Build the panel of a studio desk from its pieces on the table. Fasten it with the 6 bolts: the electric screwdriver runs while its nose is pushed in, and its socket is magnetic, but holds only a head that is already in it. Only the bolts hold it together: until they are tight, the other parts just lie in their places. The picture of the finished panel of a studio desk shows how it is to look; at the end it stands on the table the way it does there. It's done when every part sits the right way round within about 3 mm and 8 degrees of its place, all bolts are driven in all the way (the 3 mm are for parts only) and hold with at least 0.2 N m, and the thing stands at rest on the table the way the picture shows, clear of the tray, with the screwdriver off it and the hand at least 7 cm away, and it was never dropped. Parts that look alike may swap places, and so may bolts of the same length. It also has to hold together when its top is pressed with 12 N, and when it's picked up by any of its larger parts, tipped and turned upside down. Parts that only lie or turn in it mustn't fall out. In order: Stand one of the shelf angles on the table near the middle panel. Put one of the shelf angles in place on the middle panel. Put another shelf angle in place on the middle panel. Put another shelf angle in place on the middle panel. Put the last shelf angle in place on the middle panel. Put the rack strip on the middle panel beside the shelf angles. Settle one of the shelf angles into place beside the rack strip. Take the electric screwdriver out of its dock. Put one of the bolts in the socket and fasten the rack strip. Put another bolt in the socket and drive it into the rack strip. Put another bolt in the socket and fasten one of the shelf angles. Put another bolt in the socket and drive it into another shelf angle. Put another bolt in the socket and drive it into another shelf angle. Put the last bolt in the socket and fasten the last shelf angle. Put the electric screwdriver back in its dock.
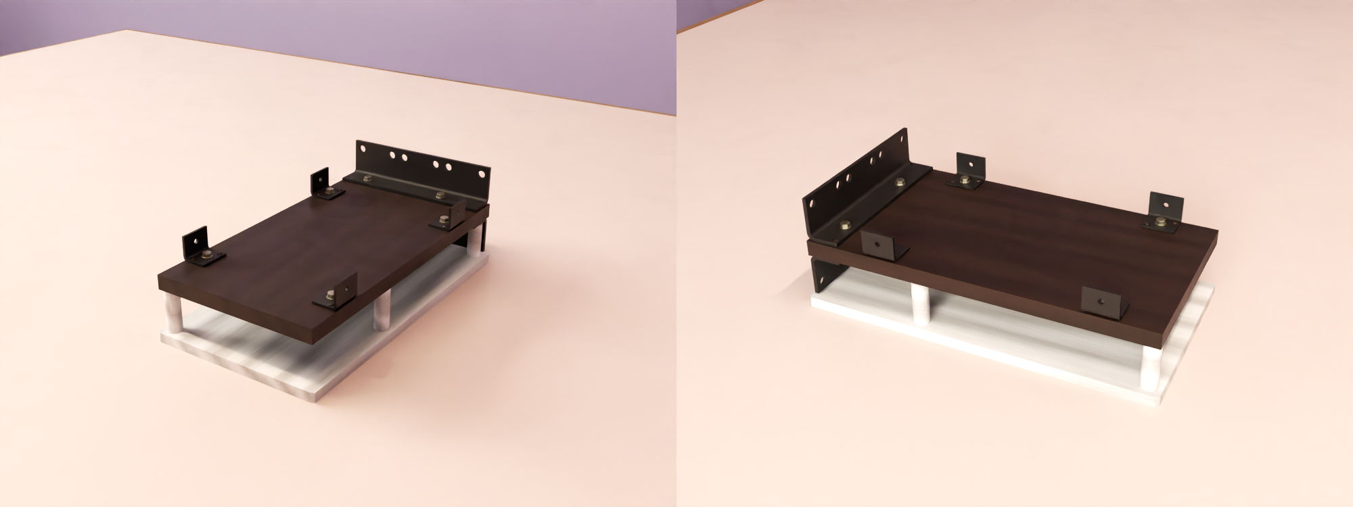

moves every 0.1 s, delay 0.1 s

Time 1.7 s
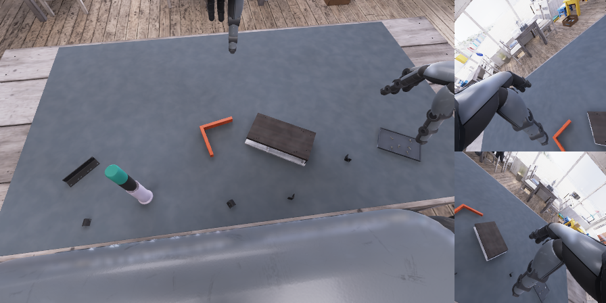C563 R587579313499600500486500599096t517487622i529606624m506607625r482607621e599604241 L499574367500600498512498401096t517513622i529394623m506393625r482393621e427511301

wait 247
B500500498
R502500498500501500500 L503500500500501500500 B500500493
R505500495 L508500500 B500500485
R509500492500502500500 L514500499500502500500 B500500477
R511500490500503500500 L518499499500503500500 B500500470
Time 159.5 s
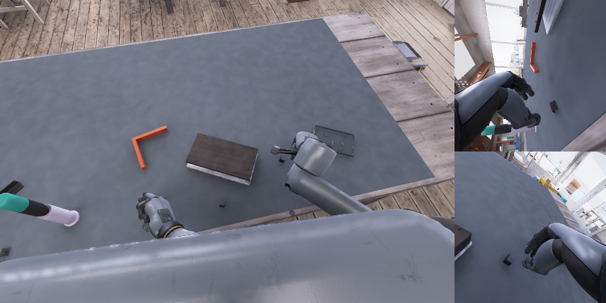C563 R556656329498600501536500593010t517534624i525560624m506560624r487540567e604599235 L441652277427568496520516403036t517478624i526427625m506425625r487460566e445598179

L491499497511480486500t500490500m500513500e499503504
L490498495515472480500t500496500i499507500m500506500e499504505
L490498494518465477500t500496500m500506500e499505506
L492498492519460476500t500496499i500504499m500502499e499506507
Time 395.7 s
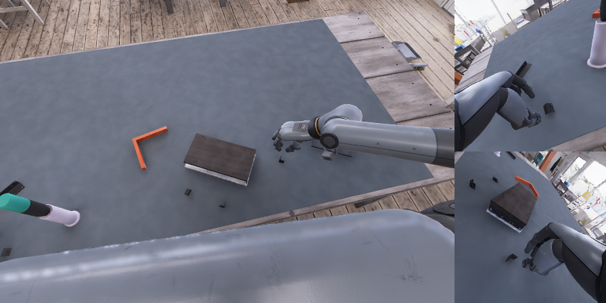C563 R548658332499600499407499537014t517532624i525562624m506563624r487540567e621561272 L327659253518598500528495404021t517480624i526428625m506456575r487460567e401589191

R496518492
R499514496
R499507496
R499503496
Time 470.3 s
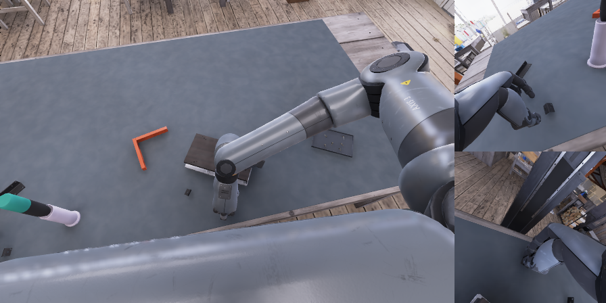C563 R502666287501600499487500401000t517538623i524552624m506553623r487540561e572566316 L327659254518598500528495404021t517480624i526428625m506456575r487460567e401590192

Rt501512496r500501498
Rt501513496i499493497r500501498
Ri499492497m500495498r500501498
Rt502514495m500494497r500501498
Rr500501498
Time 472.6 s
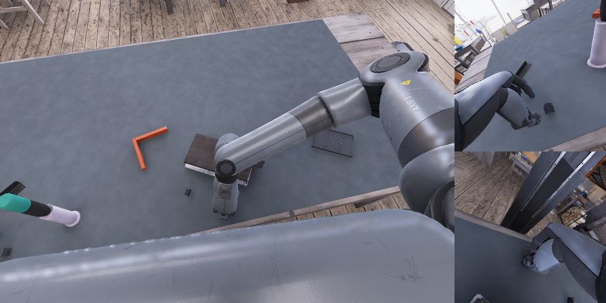C563 R502665287500600499487499401000t517538623i524552624m506552624r486543557e573565316 L327659253518598500528495404021t517480624i526428625m506456575r487460567e401590191

R496475512500511500500
R492476523500521500500
R491479530500527500500
R492482534500530500500e518485496
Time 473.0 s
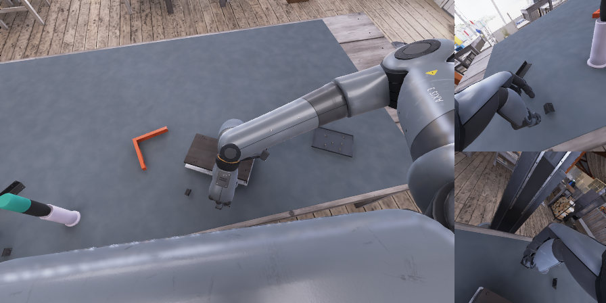C563 R499654295500600500461500408000t517538623i524552624m506552624r486543557e580559316 L327659254518598500528495404021t517480624i526428625m506456575r487460567e401590192

R492483535499531500500
R492482536500531500500
R492483535500531500500
R493485533500530500500e510485497
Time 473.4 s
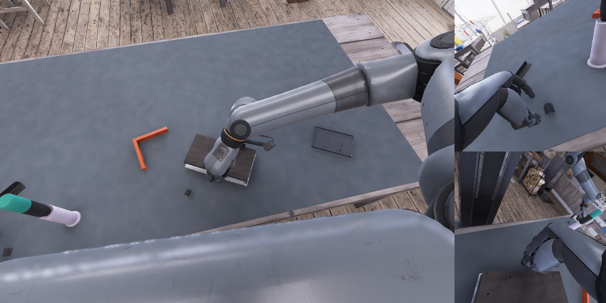C563 R496647310501600499423500436000t517538623i524552624m506552624r486543557e586554314 L327660254518598500528495404021t517480624i526428625m506456575r487460567e401590192

R492486531500530500500
R491487529501531500500
R491490525501531500500
R492491523501530501500
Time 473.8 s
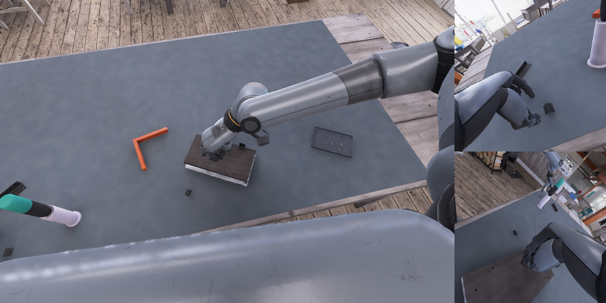C563 R492642323501600498402500478000t517538623i524552624m506552624r486543557e589549313 L327660254518598500528495404021t517480624i526428625m506456575r487460567e401590192

R493492522501530501500
R494494521500531500500
R494497520500531500500
R493498519501531500500
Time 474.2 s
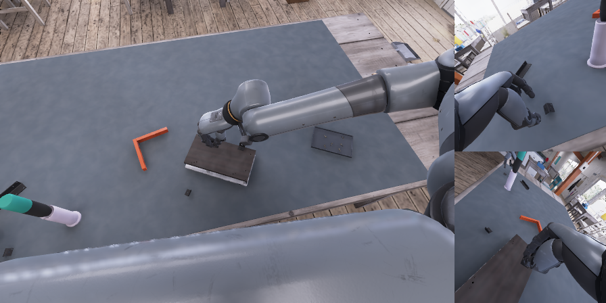C563 R488639332499600498403500523000t517538623i524552624m506552624r486543557e593560308 L326660253518598500528495404021t517480624i526428625m506456575r487460567e400590192

R493498518501531500500
R493499517501531500500
R494501515501531500500e489530495
R494502513501531500500
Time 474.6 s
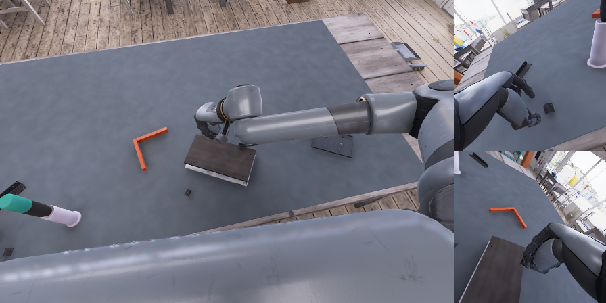C563 R485638339498600498424500565000t517538623i524552624m506552624r486543557e591573305 L327660254518598500528495404021t517480624i526428625m506456575r487460567e401590192

R494503511501531499500
R494504509501532499500
R494505508501532499500e474523499
R495506506501531499500
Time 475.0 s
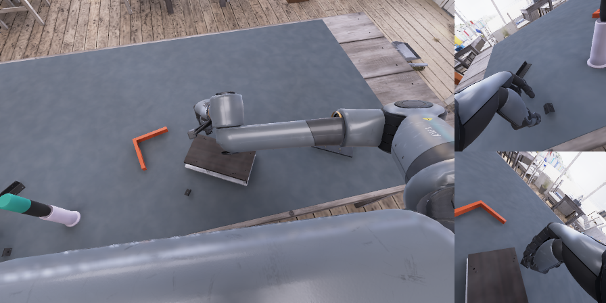C563 R482639344498600499462500593000t517538623i524552624m506552624r486543557e581583304 L327659253518598500528495404021t517480624i526428625m506456575r487460567e401590192

R495507505501530499500
R495509504500531499500e468519498
R495511503500531499500
R494512504500530499500
